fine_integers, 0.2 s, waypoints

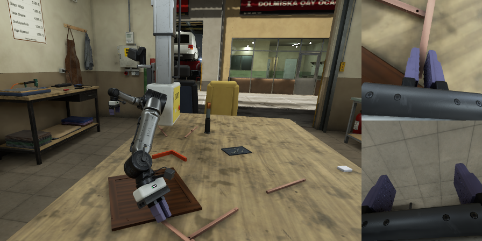R 491 -197 841, 0 0 -100, 0 100 0, 94. L -218 928 801, -57 37 -73, 54 84 0, 12. Base. Camera -347 1447 1235, 15 -96 -25, -99 -16 2
49129,-19747,84140,19,-31392,40,9400,-21829,92831,80052,-6834,-23077,-2695,1165,0,0,0

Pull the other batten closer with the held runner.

49106,-19720,84093,20,-31390,37,9400,-21952,92497,81664,-6817,-23098,-2680,880,-74,-5,7
